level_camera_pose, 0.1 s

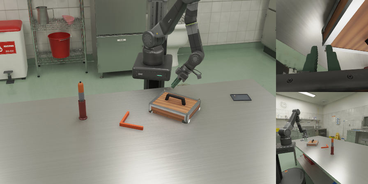R 231 911 1817, -54 84 7, -13 -1 -99, 16. Base. Camera 1005, 1 47 88, 100 -1 0
R558728704446584507487499401016 B500500500

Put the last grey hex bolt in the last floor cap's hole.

R567729705446583515472500404016
